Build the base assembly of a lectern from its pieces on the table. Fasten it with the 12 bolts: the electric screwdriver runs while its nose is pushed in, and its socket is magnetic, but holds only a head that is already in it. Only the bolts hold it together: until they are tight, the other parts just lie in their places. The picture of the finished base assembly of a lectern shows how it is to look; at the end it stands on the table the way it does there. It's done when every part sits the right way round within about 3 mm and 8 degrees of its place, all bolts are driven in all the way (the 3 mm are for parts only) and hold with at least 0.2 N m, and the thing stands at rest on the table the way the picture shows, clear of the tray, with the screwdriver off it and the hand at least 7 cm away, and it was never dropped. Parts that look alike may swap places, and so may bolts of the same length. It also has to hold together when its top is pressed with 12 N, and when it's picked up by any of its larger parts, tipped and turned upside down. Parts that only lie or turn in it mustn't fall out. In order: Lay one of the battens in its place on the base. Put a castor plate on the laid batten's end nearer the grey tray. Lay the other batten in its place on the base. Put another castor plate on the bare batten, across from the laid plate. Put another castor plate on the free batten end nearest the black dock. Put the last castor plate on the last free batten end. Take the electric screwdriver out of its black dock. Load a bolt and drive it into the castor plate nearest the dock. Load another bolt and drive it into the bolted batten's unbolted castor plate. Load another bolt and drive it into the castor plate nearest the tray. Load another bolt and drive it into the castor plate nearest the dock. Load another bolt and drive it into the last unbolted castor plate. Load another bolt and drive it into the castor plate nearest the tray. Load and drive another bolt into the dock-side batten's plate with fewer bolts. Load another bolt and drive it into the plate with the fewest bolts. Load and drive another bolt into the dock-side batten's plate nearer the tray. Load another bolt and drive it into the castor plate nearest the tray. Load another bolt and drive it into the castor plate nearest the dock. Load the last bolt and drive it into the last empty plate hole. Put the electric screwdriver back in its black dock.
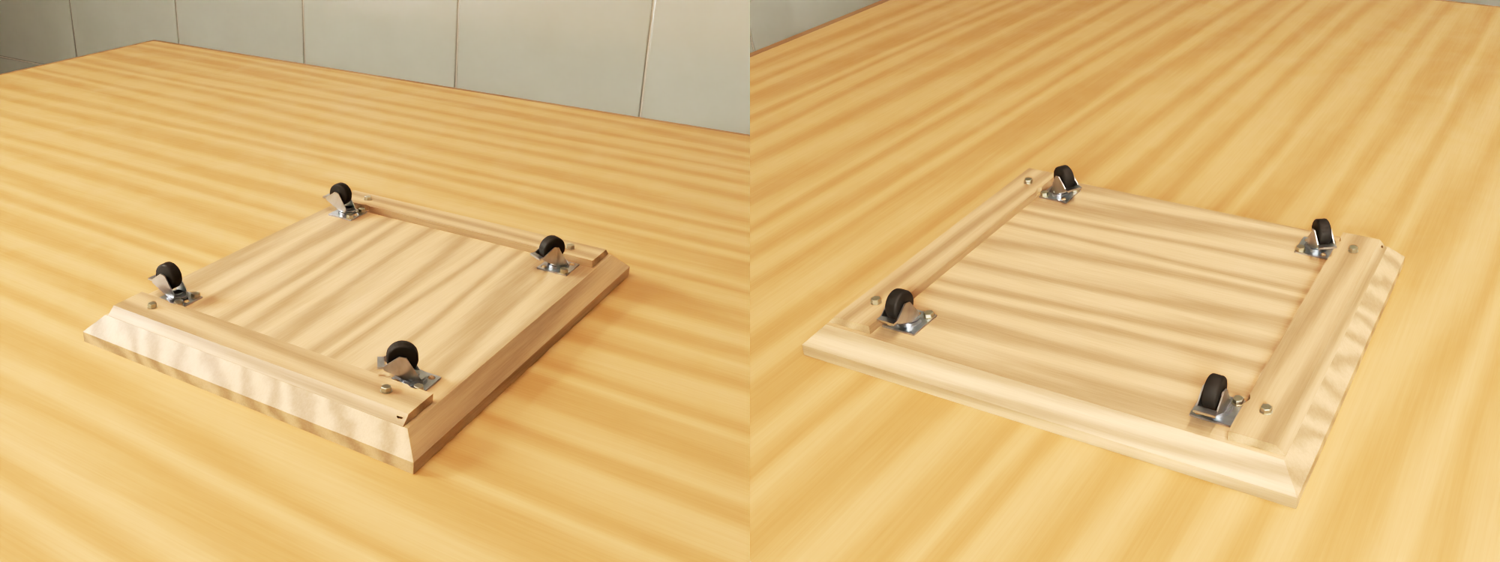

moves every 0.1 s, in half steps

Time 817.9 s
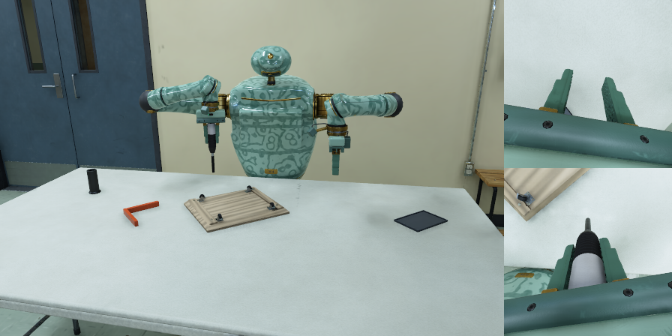C517 R458593628499600499400499491031e393554655 L568605563500600499517501599039e626555608

B497457479
B498467484
B499480490
hold
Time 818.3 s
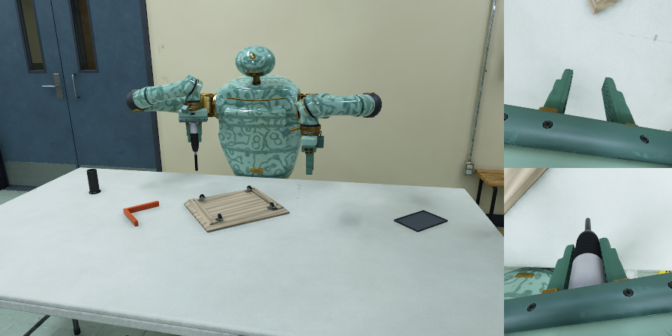C517 R439593635500600499400500496031e377554665 L547605565501600499522501598039e607555606

hold
hold
hold
hold
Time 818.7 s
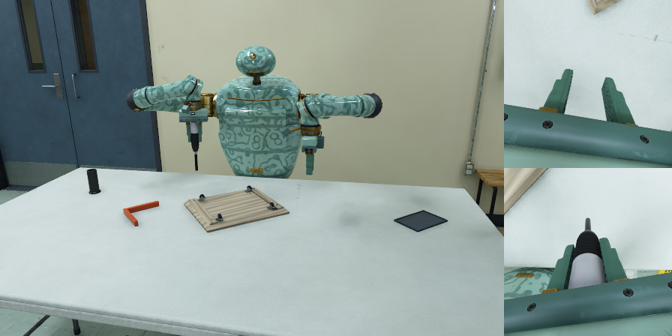C517 R439593635499600499400499496031e376554665 L547605565500600499522501598039e606555606

hold
hold
hold
hold
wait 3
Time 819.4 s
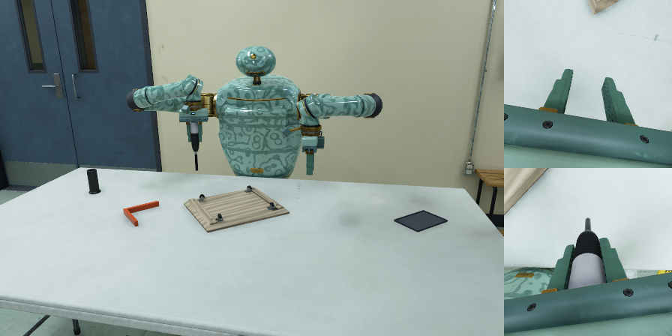C517 R440593634499600499400499496031e376554665 L547605565500600499522501598039e606555606

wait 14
R499496502
R492488504500504500500
R482480504500510500500
R467468503500518500500
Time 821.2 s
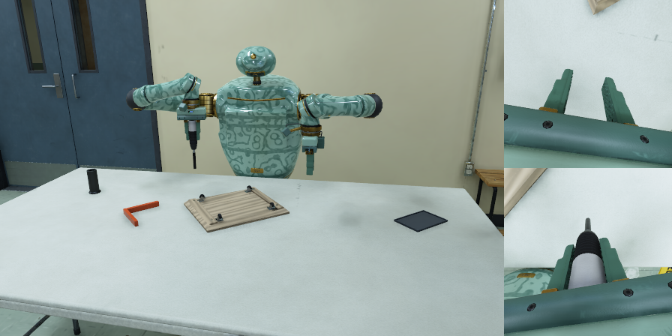C517 R437590635499600499400499501031e376553667 L547605565500600499522501598039e606555606

R451460501500526500500
R432458498500534500500
R418460497500540500500
R406466499500542500500
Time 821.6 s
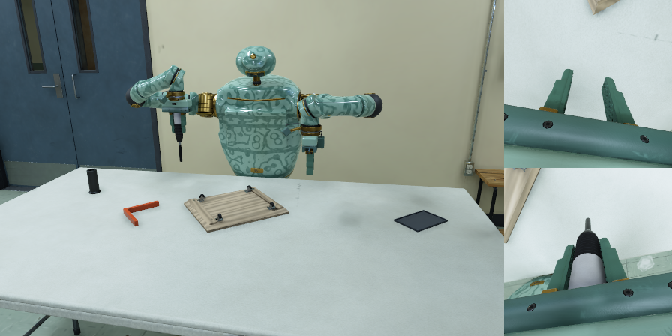C517 R424583634500600499403500523031e372551679 L547605565500600499522501598039e606555606

R399474501500544500500
R395484502499546502500
R391492500499546502500
R389496500499544502500
